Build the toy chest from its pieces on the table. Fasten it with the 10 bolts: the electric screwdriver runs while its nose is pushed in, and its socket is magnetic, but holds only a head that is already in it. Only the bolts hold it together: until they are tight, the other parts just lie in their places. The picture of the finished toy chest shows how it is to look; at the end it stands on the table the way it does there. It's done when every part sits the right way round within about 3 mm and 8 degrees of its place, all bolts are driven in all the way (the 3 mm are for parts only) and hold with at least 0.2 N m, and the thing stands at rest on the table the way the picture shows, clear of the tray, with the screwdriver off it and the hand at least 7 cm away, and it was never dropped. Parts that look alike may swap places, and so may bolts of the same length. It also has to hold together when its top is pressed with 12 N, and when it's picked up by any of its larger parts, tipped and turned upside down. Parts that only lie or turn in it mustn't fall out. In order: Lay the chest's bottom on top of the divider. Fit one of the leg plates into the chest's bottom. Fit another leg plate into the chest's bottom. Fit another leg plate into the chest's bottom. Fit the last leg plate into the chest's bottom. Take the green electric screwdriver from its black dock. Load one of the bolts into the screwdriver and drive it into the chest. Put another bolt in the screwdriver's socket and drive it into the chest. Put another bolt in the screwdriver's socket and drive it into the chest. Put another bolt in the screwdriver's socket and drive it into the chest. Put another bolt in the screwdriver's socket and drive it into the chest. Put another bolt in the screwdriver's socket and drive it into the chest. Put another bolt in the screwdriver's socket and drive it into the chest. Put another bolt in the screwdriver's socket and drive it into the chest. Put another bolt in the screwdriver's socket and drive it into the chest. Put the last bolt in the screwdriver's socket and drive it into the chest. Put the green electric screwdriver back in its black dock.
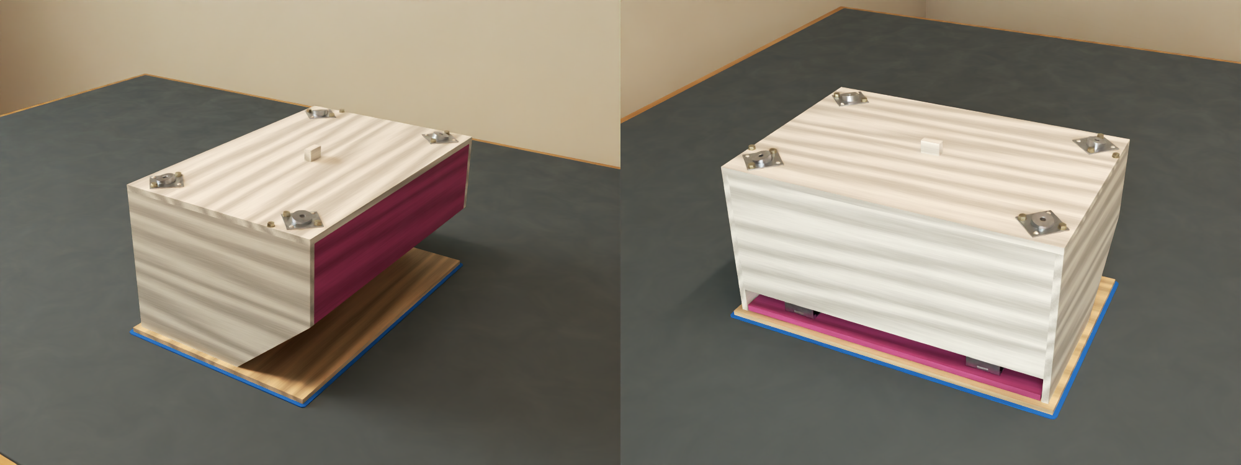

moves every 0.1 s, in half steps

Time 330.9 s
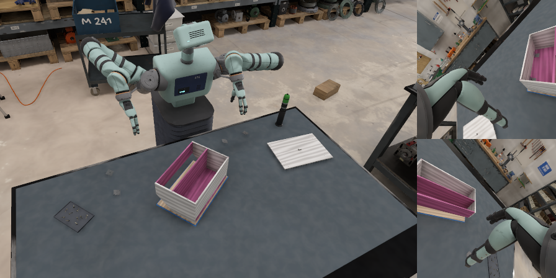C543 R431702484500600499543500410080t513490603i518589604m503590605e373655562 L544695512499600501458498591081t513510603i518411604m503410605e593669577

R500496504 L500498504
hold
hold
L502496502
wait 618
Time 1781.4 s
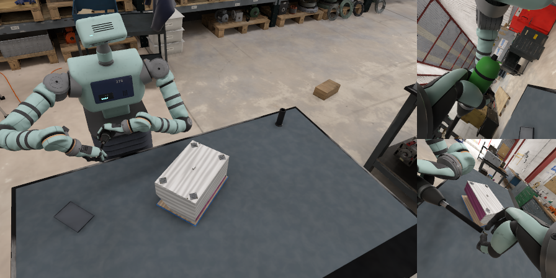C543 R403712439501598520600498506004t515527591i515552591m506537562e315693451 L393721478442574466578563503000t512466603i517461604m504463601e481742536

L500498516
L502498520
L508494520502498502500
L514490514506496506500
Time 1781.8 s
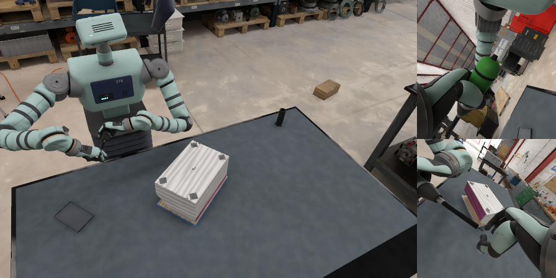C543 R403712439501598520600498506004t515527591i515552591m506537562e315693451 L393721481442574466577563504000t512466603i517461604m504463601e482743538

L528484501514492510500
L542478489520488514500
L557472471526484519500
L569466456531480523500
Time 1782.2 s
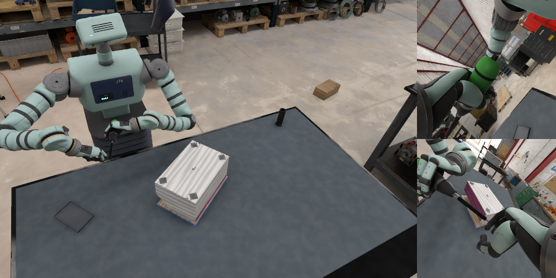C543 R403711439501598520600498506004t515527591i515552591m506537562e315693451 L402717478436572472569569521000t512466603i517461604m504463601e486742541

L577462452535478525500e524486505
L581462452535478527500
L581462450535476527500
L579460450535476527500
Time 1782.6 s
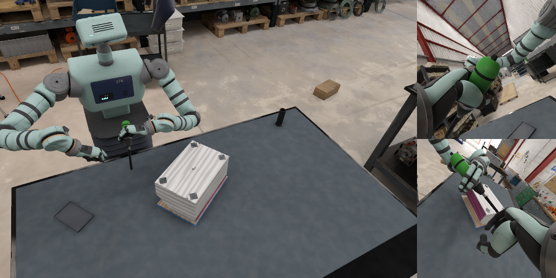C543 R403712439501598520600498506004t515527591i515552591m506537562e315693451 L420709466426564479548572550000t512466603i517461604m504463601e492738542

L577462448537476527500
L579462446537476525500
L579462446535476525500
L577460448535476527500
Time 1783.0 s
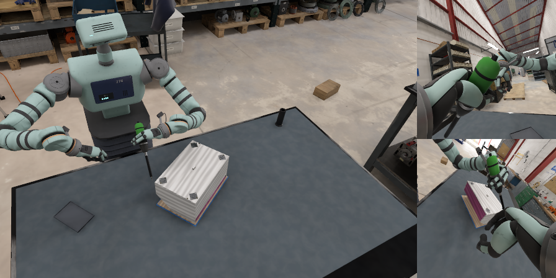C543 R403712439501598520600498506004t515527591i515552591m506537562e315693451 L437701454417553482523562575000t512466603i517461604m504463601e499730540

L577466450535476527500
L579474452537476527500
L581482452537476525500
L581486448537476525500
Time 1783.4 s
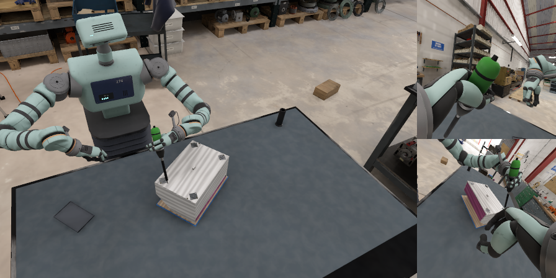C543 R403711440501598520600498506004t515527591i515552591m506537562e315693451 L455696442410540481498540591000t512466603i517461604m504463601e504721538

L581492448535476525500
L579494448535476525500t506482492
L573500450533476523500
L565508457530478519500t506481492
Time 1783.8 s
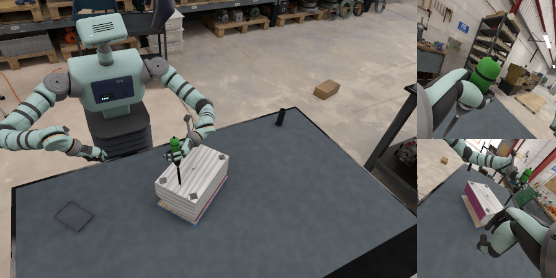C543 R403712439501598520600498506004t515527591i515552591m506537562e315693451 L472695430407527474477513596000t512465602i517461604m504463601e507713535

L551516465524484515500
L537522473518488512500
L522524486512492506500
L510522496506494500500
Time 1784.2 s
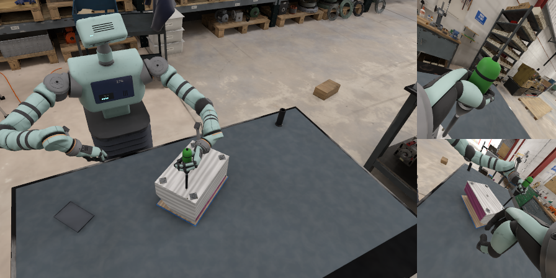C543 R403712439501598520600498506004t515527591i515552591m506537562e315693451 L481700423407521470468496595000t512465602i517461604m504463601e506711531

L504516500
L500508502
hold
L498498502502500500500
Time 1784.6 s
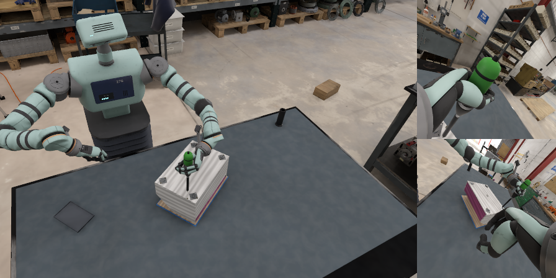C543 R403711440501598520600498506004t515527591i515552591m506537562e315693451 L482703423408522468467495594000t512465602i517461604m504463601e506712532

hold
hold
hold
L498494504
hold
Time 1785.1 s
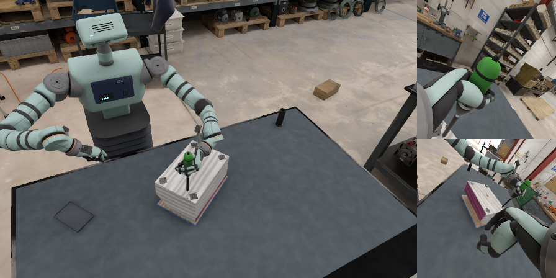C543 R403712439501598520600498506004t515527591i515552591m506537562e315693451 L482703423407521469467494594000t512465602i517461604m504463601e506712532

hold
hold
hold
hold
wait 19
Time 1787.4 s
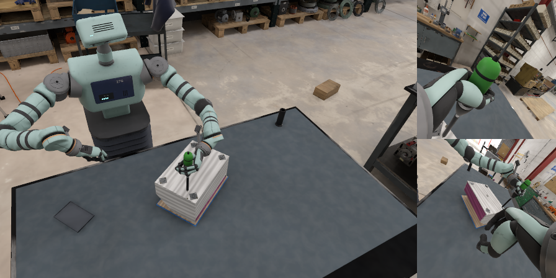C543 R403711439501598520600498506004t515527591i515552591m506537562e315693451 L482703423408521469467494594000t512465602i517461604m504463601e506712532

Lt507482492
hold
hold
Li498520487
hold
hold
hold
Lt507481492i498519488
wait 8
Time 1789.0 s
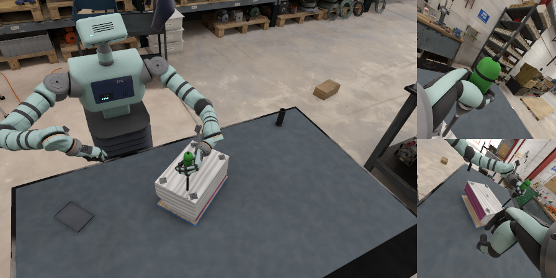C543 R403711439501598520600498506004t515527591i515552591m506537562e315693451 L482703423408521469467494594000t512466603i517462603m504463601e506712532

hold
hold
hold
hold
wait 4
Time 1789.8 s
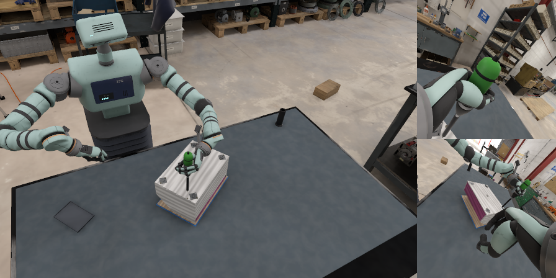C543 R403711439501598520600498506004t515527591i515552591m506537562e315693451 L482703423408521469467494594000t512466603i517462603m504463601e506712532

hold
hold
hold
hold
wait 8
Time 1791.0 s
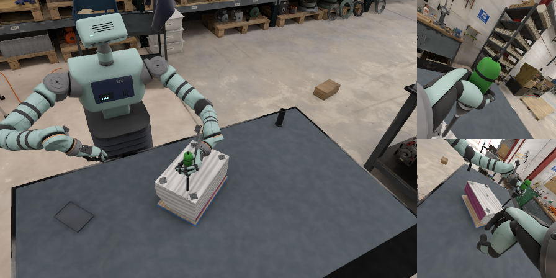C543 R403712439501598520600498506004t515527591i515552591m506537562e315693451 L482703423408521469467494594000t512466603i517462603m504463601e506712532

hold
Li498519489
hold
hold
Li498520488
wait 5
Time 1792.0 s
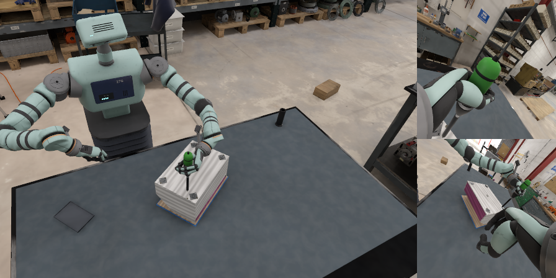C543 R403711439501598520600498506004t515527591i515552591m506537562e315693451 L482703423408521469467494594000t512466603i517461604m504463601e506712532

L500496502
L502496502
L506496500
L510496498
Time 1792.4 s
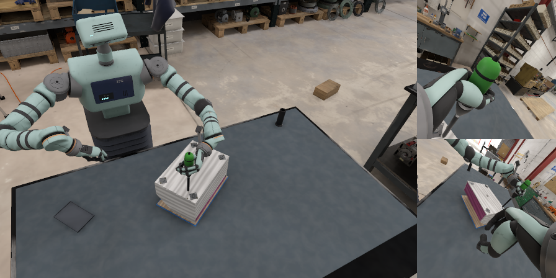C543 R403711440501598520600498506004t515527591i515552591m506537562e315693451 L483703423407521469467494594000t512466603i517461604m504463601e505712531

L510498496
L508500496
L504500500
L500498502
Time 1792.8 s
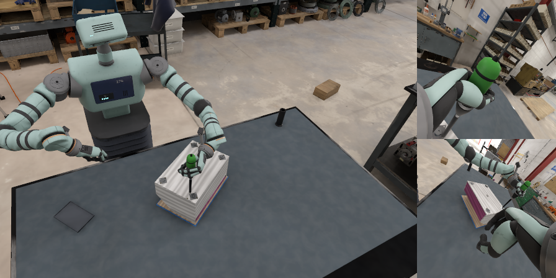C543 R403712439501598520600498506004t515527591i515552591m506537562e315693451 L485704421407521469467494594000t512466603i517461604m504463601e504711530

hold
hold
hold
hold
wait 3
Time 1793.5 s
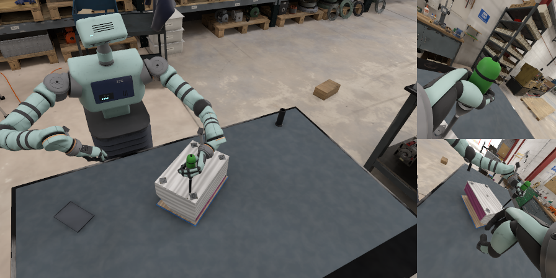C543 R403712439501598520600498506004t515527591i515552591m506537562e315693451 L485704421408521469467494594000t512466603i517461604m504463601e504711530

hold
hold
hold
hold
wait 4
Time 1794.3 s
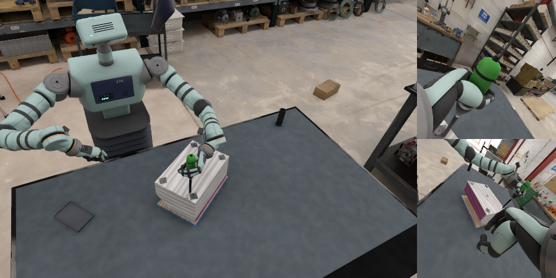C543 R403712439501598520600498506004t515527591i515552591m506537562e315693451 L485704421408521469467494594000t512466603i517461604m504463601e504711530

hold
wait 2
L500496502
L500498502
hold
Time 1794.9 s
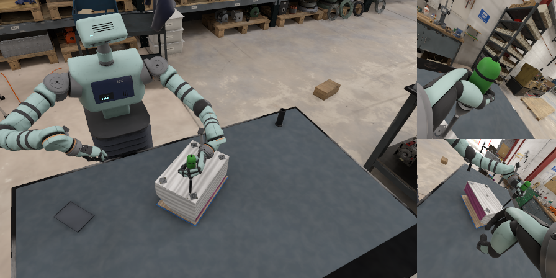C543 R403711439501598520600498506004t515527591i515552591m506537562e315693451 L485704421407521469467494594000t512466603i517461604m504463601e504711529

L498498502
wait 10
Li498520487
hold
hold
Li498519488
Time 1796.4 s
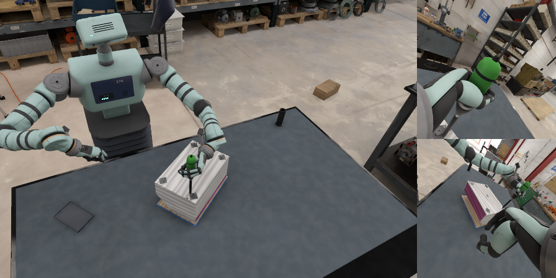C543 R403711439501598520600498506004t515527591i515552591m506537562e315693451 L485705421408521469467494594000t512466603i517462603m504463601e504712529

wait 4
L500496504
hold
hold
L498498502
L498500502
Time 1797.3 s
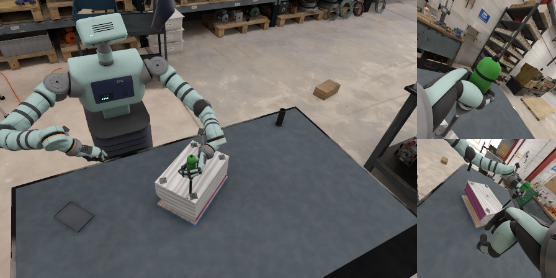C543 R403711440501598520600498506004t515527591i515552591m506537562e315693451 L485705421408521469467494594000t512466603i517462603m504463601e504712529

hold
L500502502
L500504502
L500504502
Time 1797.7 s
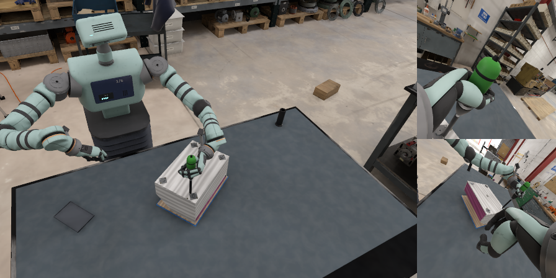C543 R403711440501598520600498506004t515527591i515552591m506537562e315693451 L485705421408522469467494594000t512466603i517462603m504463601e504712529

L500504504
hold
L500502502
hold
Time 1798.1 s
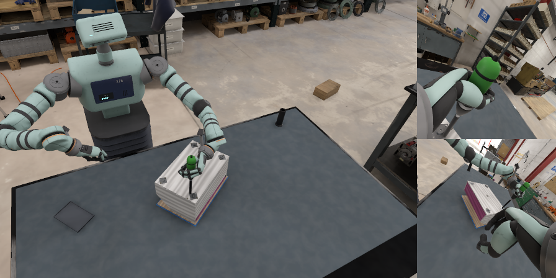C543 R403712440501598520600498506004t515527591i515552591m506537562e315693451 L485706421408523469467494594000t512466603i517462603m504463601e504712529

hold
hold
hold
Li498519489
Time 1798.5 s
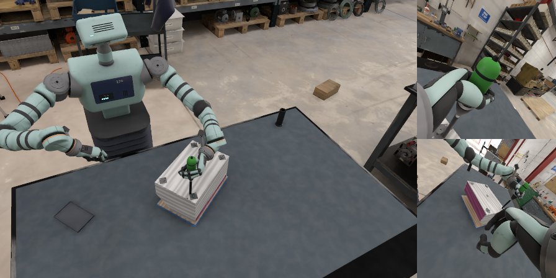C543 R403711440501598520600498506004t515527591i515552591m506537562e315693451 L485706421408522469467494594000t512466603i517462603m504463601e504712530

hold
hold
L498498502i498520488
hold
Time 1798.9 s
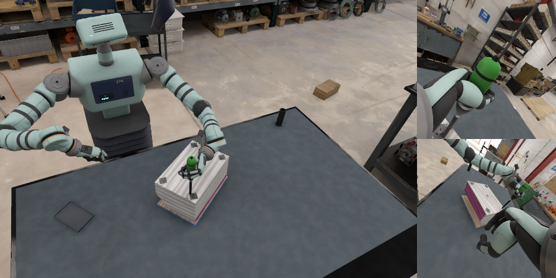C543 R403712439501598520600498506004t515527591i515552591m506537562e315693451 L485707421407521469467494594000t512466603i517461604m504463601e504712529

hold
L500498504
hold
L498500504
hold
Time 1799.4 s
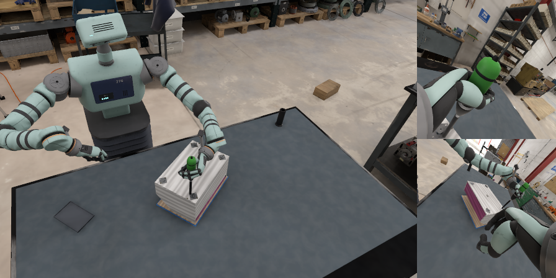C543 R403711440501598520600498506004t515527591i515552591m506537562e315693451 L485707421408522469467494594000t513466603i517461604m504463601e504713530

L498502502
hold
L500502502
L500504502
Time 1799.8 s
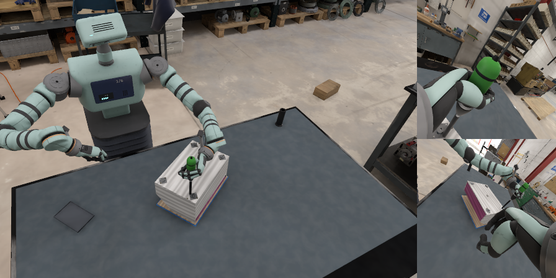C543 R403711440501598520600498506004t515527591i515552591m506537562e315693451 L485707421408522469467494594000t513466603i517461604m504463601e504713529

hold
L498504502
hold
hold
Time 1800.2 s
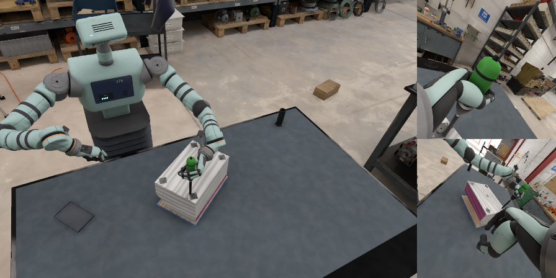C543 R403711440501598520600498506004t515527591i515552591m506537562e315693451 L485708421408522469467494594000t513466603i517461604m504463601e503713529

hold
hold
L500502504
L500504504
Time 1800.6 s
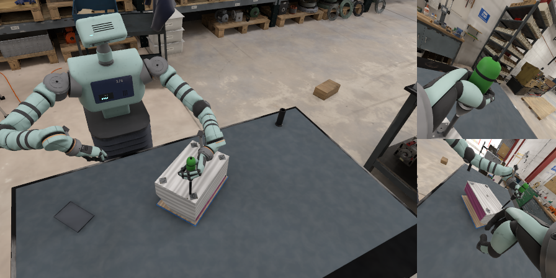C543 R403711440501598520600498506004t515527591i515552591m506537562e315693451 L485708421408522469467494594000t513466603i517461604m504463601e503713529

hold
hold
hold
hold
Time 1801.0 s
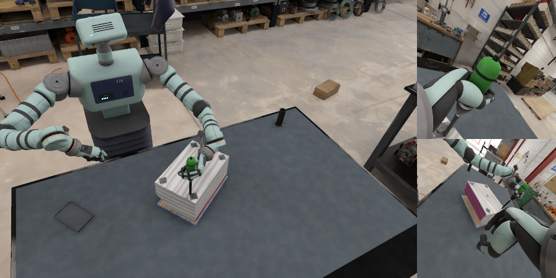C543 R403711440501598520600498506004t515527591i515552591m506537562e315693451 L485708421408522469467494594000t513466603i517461604m504463601e503713530

L500504502
hold
Lt506481492
hold
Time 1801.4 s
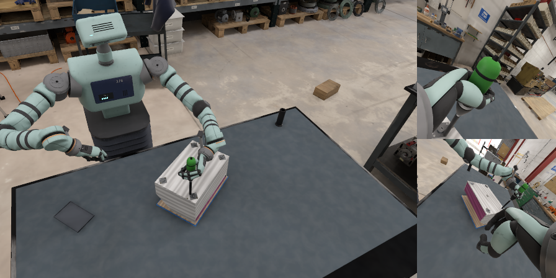C543 R403711440501598520600498506004t515527591i515552591m506537562e315693451 L485708421408523469467494594000t513466603i517461604m504463601e503713529

hold
hold
hold
L498504502
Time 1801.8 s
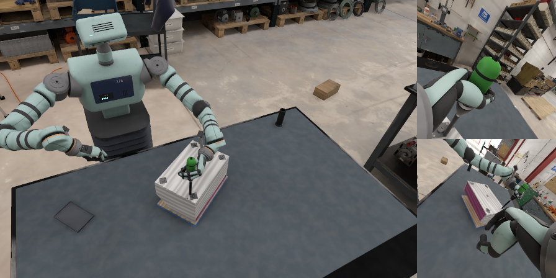C543 R403711440501598520600498506004t515527591i515552591m506537562e315693451 L485708421408522469467494594000t513466603i517461604m504463601e503713529

hold
L500504502
hold
hold
